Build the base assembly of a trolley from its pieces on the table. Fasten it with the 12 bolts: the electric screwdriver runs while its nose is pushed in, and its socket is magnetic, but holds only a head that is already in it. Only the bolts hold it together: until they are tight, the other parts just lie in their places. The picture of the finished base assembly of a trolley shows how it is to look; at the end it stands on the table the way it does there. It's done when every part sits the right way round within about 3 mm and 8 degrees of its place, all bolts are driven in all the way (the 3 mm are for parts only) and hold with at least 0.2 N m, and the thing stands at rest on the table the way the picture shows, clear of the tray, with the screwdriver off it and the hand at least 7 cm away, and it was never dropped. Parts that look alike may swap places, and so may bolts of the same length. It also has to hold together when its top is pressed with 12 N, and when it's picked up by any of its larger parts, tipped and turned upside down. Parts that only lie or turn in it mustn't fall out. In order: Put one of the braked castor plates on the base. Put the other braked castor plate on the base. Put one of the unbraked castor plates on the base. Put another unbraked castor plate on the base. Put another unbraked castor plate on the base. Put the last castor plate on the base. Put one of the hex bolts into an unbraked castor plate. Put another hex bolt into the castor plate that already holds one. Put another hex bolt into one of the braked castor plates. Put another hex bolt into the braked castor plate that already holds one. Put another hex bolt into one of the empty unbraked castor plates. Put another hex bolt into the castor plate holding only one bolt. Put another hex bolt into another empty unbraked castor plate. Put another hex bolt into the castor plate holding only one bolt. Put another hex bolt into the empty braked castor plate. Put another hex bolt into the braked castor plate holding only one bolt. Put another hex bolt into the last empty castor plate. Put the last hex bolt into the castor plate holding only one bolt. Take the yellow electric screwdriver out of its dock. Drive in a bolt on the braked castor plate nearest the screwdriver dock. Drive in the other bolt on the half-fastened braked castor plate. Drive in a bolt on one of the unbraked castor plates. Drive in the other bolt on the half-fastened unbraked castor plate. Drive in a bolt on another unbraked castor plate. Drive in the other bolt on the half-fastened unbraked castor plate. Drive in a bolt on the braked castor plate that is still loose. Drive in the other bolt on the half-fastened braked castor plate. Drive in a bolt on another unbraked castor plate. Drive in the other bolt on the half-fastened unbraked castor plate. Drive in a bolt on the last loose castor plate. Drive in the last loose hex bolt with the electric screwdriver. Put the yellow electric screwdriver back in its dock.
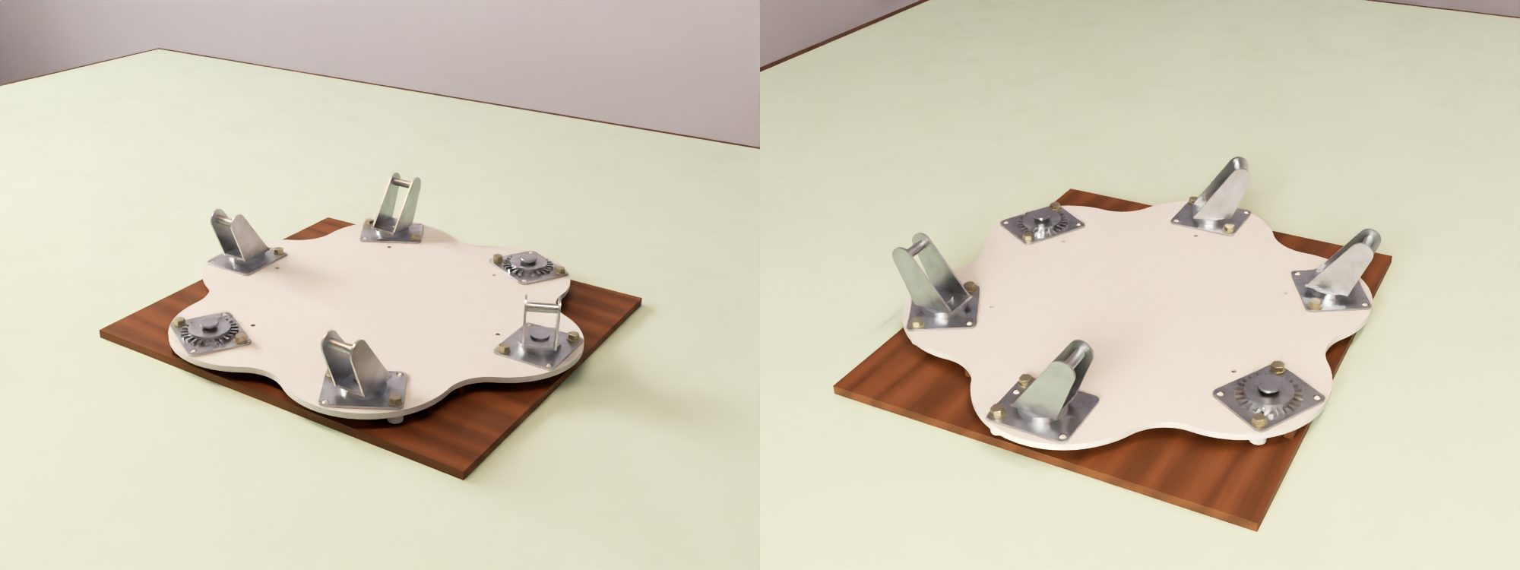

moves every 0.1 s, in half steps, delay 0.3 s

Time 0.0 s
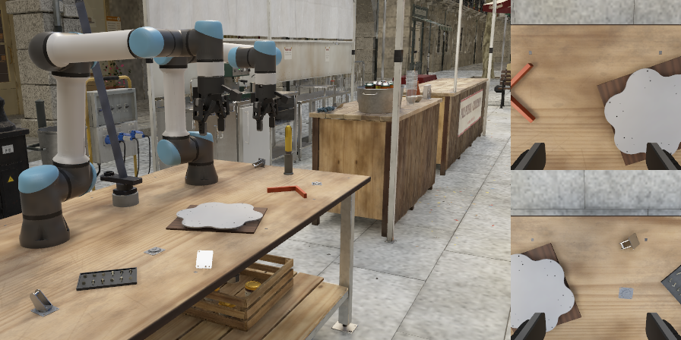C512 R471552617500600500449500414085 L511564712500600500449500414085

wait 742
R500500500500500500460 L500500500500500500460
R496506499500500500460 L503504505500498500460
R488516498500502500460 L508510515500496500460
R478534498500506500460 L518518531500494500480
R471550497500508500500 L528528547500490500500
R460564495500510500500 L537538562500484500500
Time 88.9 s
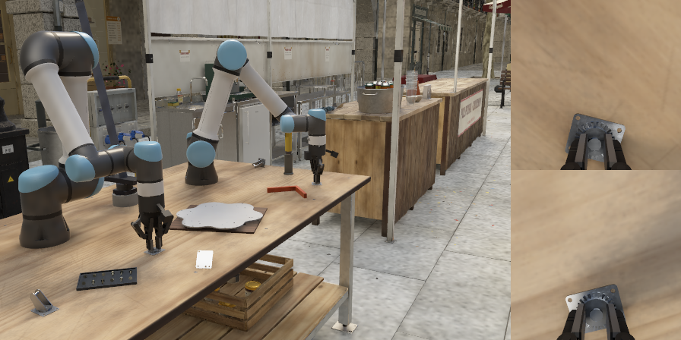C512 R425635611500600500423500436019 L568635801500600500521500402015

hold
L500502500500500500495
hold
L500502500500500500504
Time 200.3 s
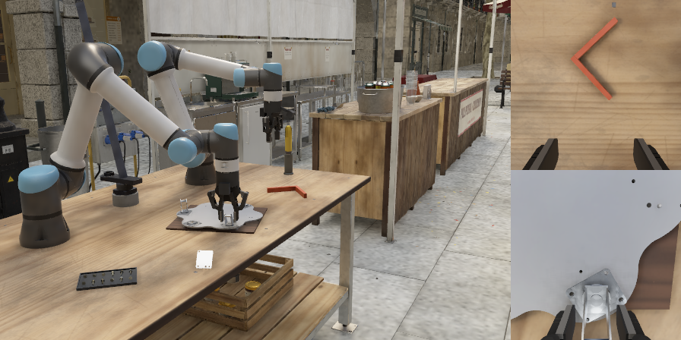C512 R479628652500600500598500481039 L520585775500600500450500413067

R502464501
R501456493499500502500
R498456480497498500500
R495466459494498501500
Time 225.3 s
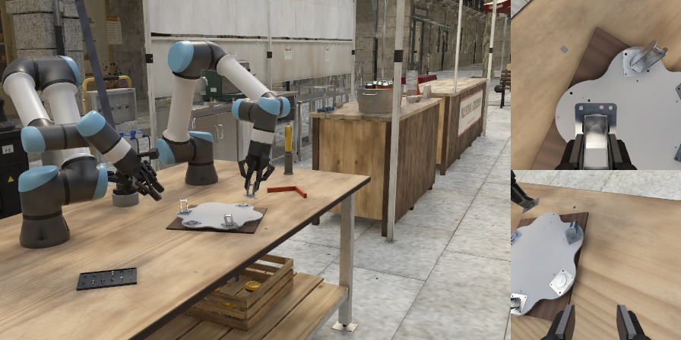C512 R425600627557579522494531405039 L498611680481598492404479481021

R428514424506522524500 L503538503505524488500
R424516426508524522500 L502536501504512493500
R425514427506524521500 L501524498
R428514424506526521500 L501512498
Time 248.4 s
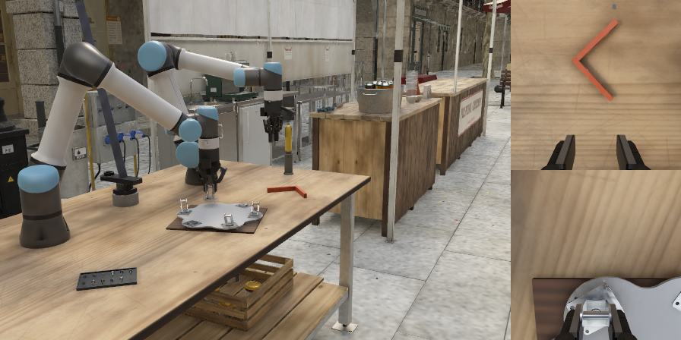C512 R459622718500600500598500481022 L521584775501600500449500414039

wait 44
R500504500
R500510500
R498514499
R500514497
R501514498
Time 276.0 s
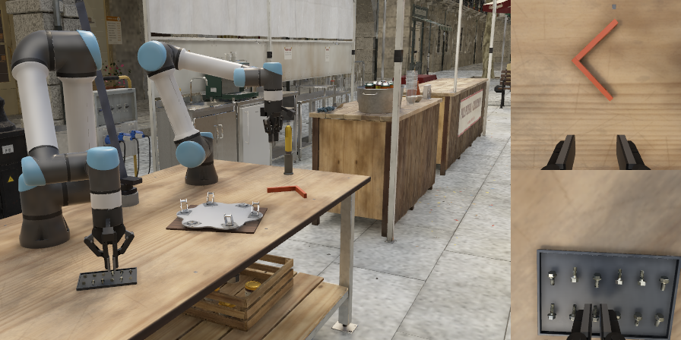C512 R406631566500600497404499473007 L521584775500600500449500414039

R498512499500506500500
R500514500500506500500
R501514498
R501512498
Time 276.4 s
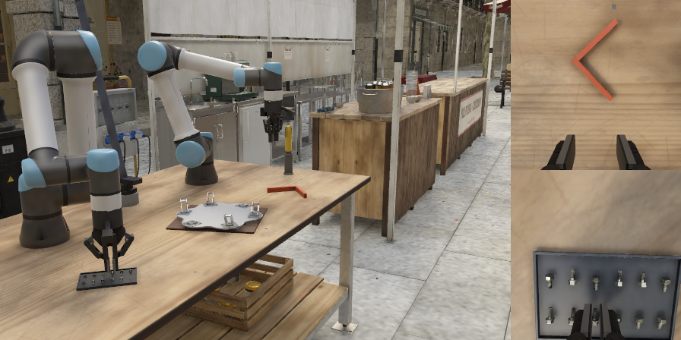C512 R406632565500600497403499475007 L521584775500600500449500414039

R500510500
R500506500
hold
R500502500
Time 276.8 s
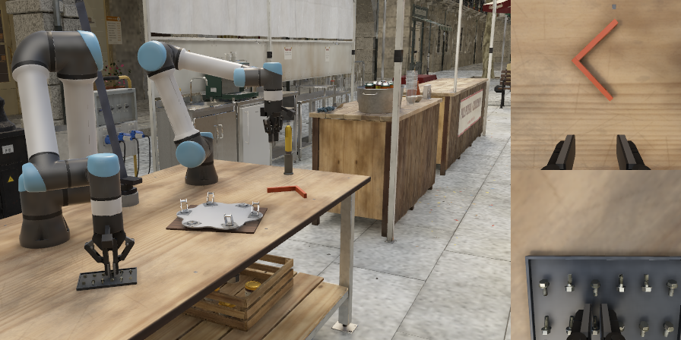C512 R406635565500600497403499477007 L521584775500600500449500414039

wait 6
R500500500
R500498500
hold
hold
hold
hold
hold
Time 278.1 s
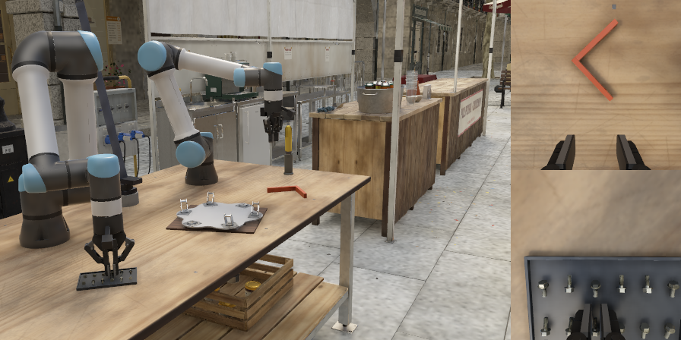C512 R406635565500600497403499477007 L521584775500600500449500414039

hold
hold
R500500500500500500493
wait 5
R500498500
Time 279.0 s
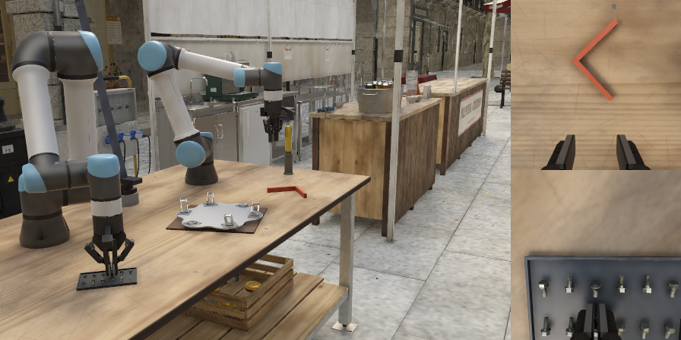C512 R406635565500600497403499477003 L521584775500600500449500414039

R498494499
R498486499
R499478502
R500476503
R502482501
R500492500
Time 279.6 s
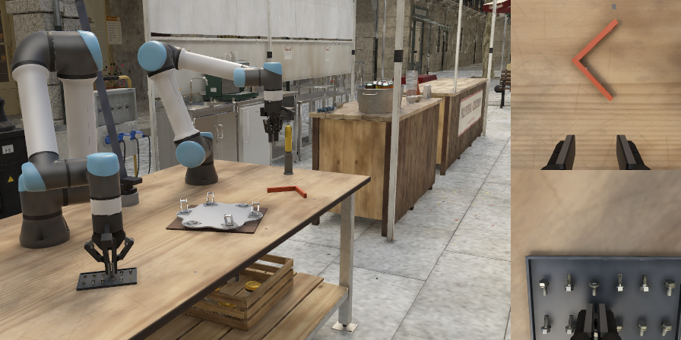C512 R406634565500600496403500477003 L521584775500600500449500414039

hold
hold
hold
hold
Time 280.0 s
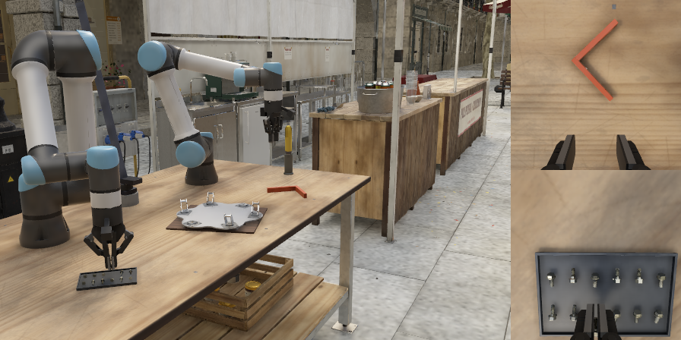C512 R406630565500600496403499477003 L521584775500600500449500414039

R500498500
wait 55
L500500500500500500473
R502496504501502498500 L496502492500502500500
R504490508505504497500 L490504481499504502500
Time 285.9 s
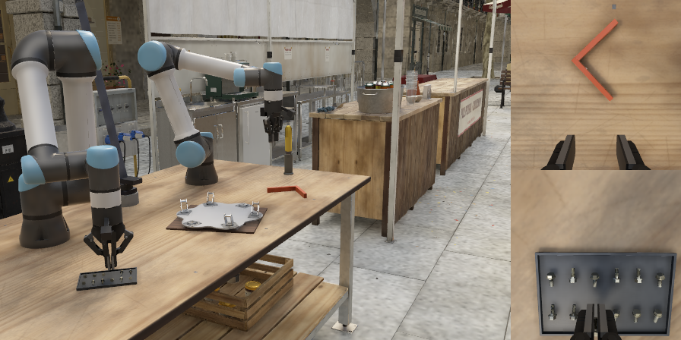C512 R406630565500600497403499477003 L521584775500600500449500414039

R511486525514508493500 L479506462499506502500
R519484542525514489500 L471508444497510500500
R524486562536520485500 L460510430496514499500
R528488576544524482500 L452512421496518499500
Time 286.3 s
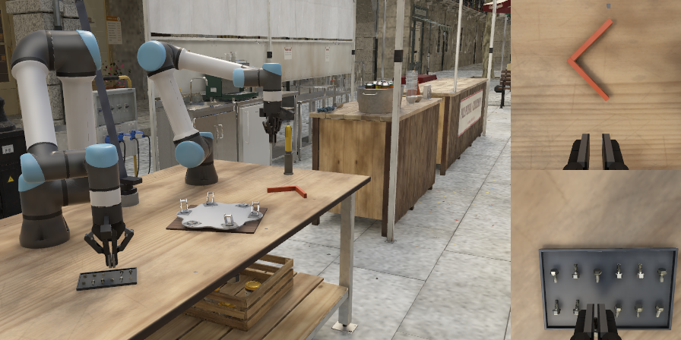C512 R407628567502600499402502479003 L519585772500600500448499415012

R532492581551528480500 L447514417496518499500
R533496582554528482500 L448518415496518499500
R533494582557526485500 L451516412494518501500
R535492583558524486500 L452516411493518499500
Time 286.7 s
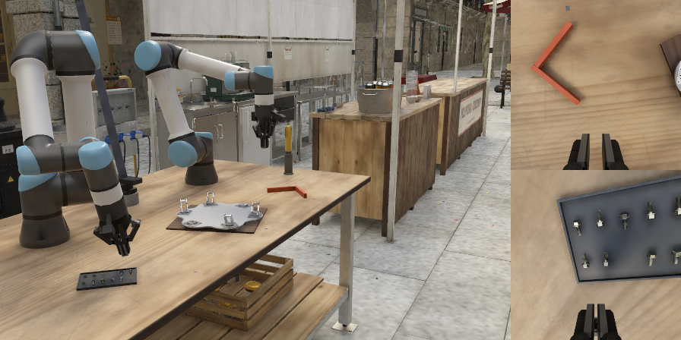C512 R413626581516596524401517498003 L509587757500600498438498421012

R535492583559522489500 L453514409493516499500
R536492579559522492500 L453514409494516501500
R537492578560520493500 L452510413494518498500
R537492580562516494500 L451508415494518498500
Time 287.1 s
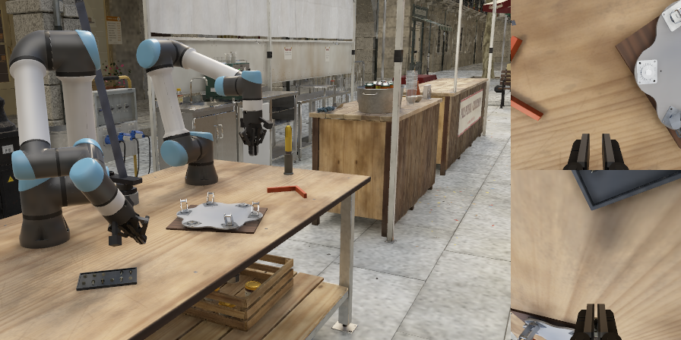C512 R420624600533576555406522525003 L498591738500600495428497430012

R532492574556512495500 L451506415493518499500
R527490564549510497500 L450508414493518499500
R522492549538508498500 L448508412493518499500
R516498531527504499500 L450510414494518501500
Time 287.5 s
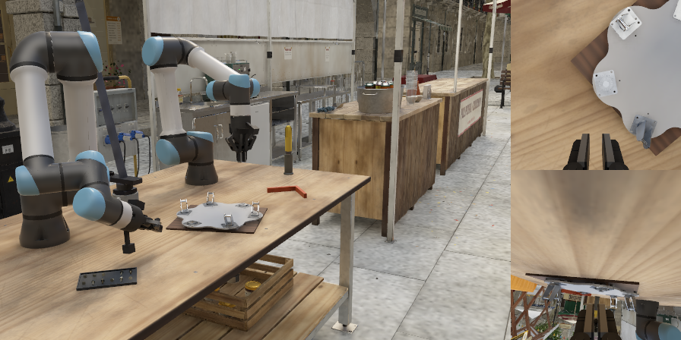C512 R429623617544546577411511545003 L487593719501600492420496440012

R508500515514502499500 L452510413494518498500
L452512413494516498500
L448512412494518498500
L448510410493518499500
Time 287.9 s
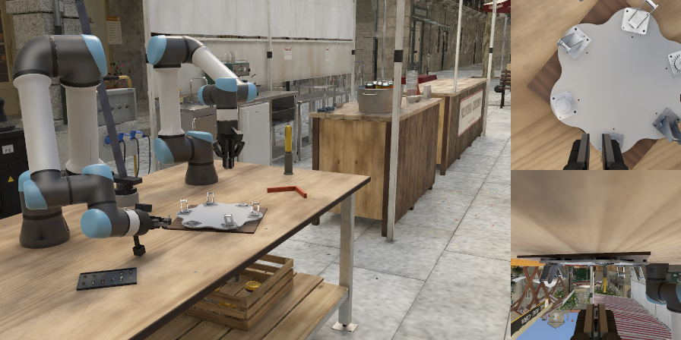C512 R433621626548525584413500550003 L476595700500599489412495452012

L451510412493518499500
L454512415494518498500
L454514415494516498500
L450514414494516498500
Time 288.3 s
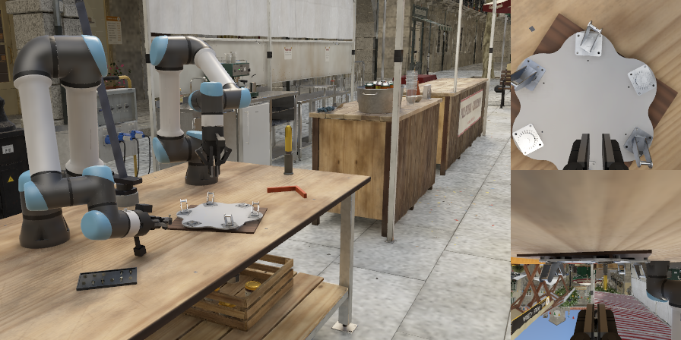C512 R433621626549525584414500550003 L464598681500599486407495464012

L449512411494518498500
L452508411494518498500
L453510409494518498500
L455512410493518496500
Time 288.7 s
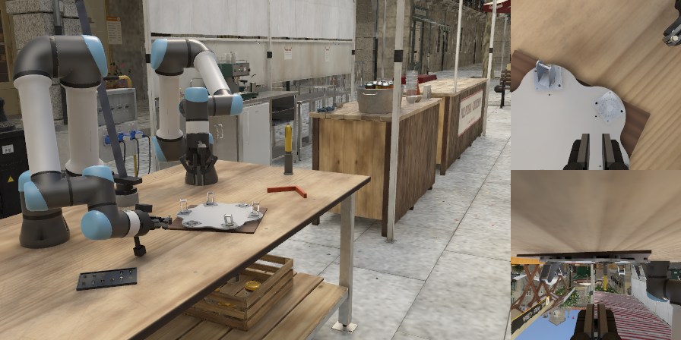C512 R433621626549525584414500550003 L453601663501599484403497477012

L455516416493516496500
L459518427494514498500
L469522440496512499500
L479526454496510499500
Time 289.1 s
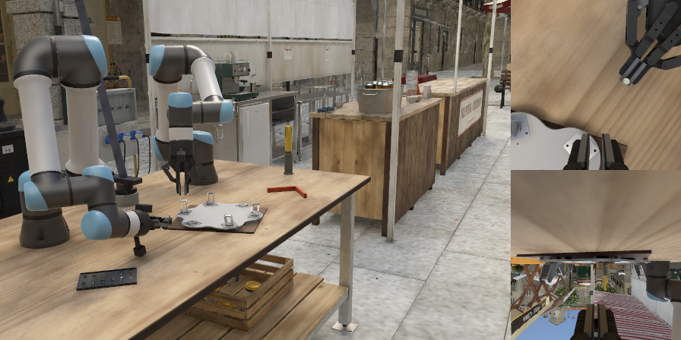C512 R433621626549525584414500550003 L442603644501598480400499490012

L489524473
L496518489
L501508496
hold
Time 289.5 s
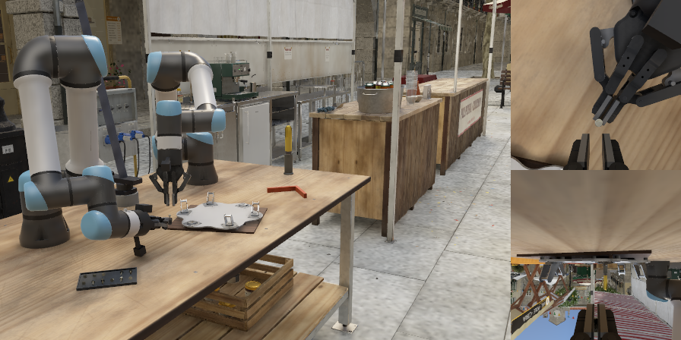C512 R433621626549525584414500550003 L435608632500598478400500498012

hold
hold
hold
hold
hold
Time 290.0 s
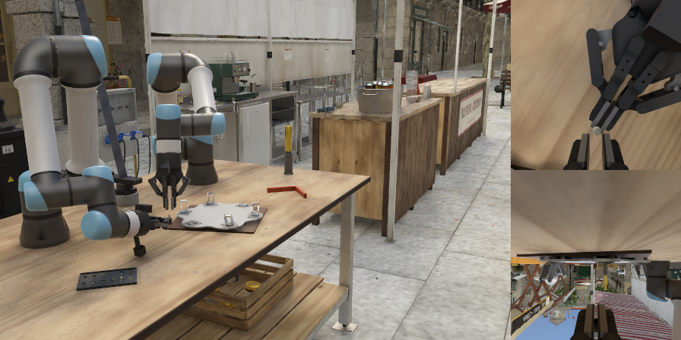C512 R433621626549525584414500550003 L435610631500597478400500498012

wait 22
L499504502
L499508502
L499514502
L499518502
L497516500
L498510499
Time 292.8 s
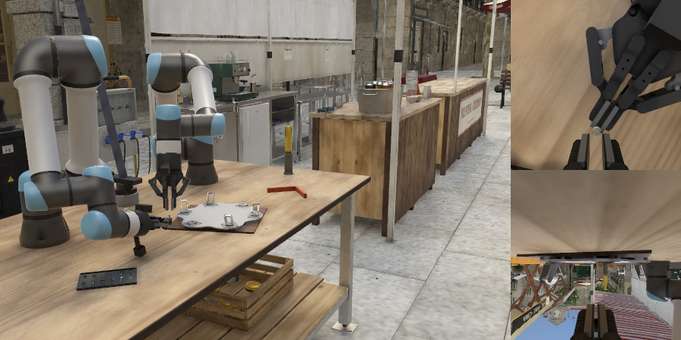C512 R433621626549525584414500550003 L435611631500597477400500498012

L500506500
L500504500
L500502500
hold
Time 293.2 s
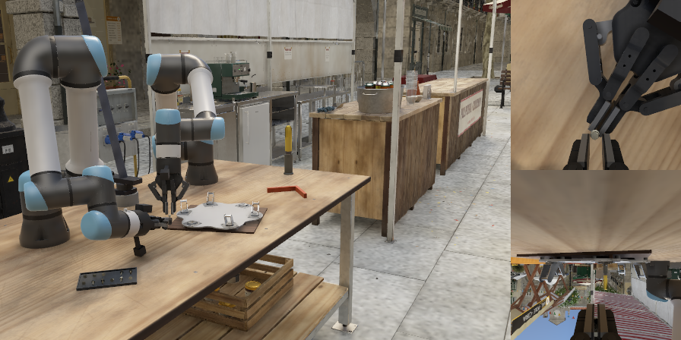C512 R433621626549525584414500550003 L434614631500597478400500498012

hold
hold
hold
hold
L500500500500500500488
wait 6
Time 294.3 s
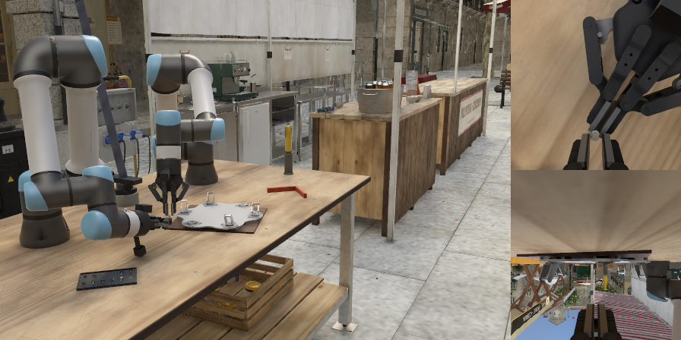C512 R433621626549525584414500550003 L435615631500597477400500498012

hold
hold
hold
hold
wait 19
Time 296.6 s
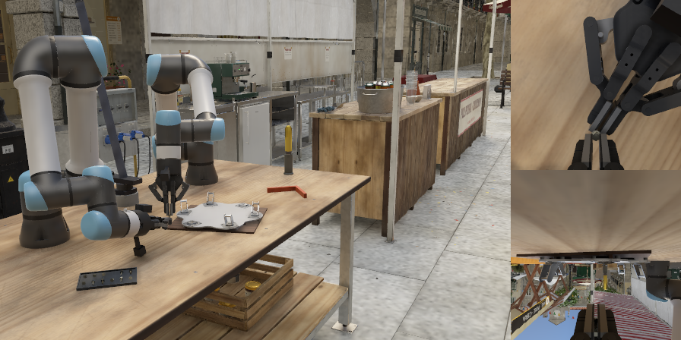C512 R433621626549525584413500550003 L435615631500597477400500498006

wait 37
R500500500502500501514
R500500500502500501506
hold
hold
hold
hold
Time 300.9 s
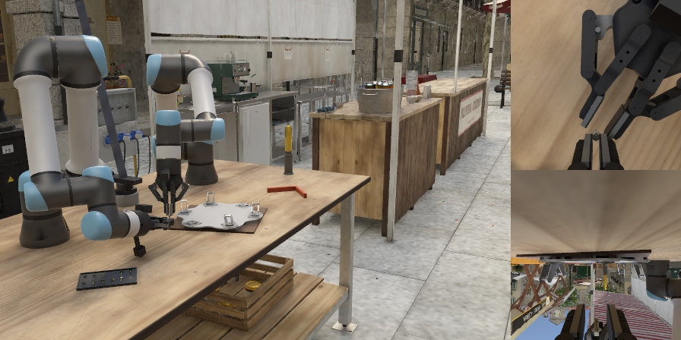C512 R433621626548524584413499550012 L434615631500597477400500498006

hold
R497498495
R492496488498500499500 L502496501
R488496474493500499500 L503490503500502500500
R485498462486498501500 L504486508501506498500
R478502448472496503500 L504486524501514498500
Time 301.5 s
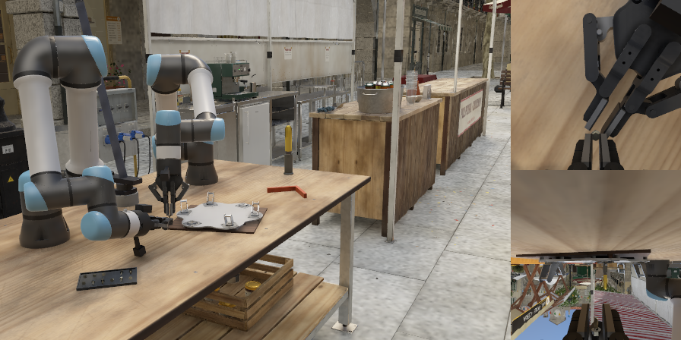C512 R433621626548524584413499550012 L435615631500597477400500498006

R475506440461492504500 L505486544503524500500
R475510433451490506500 L509494567506536499500
R478514427442488507497 L512500586506546499500
R477512424440484507500 L513504594504552498500
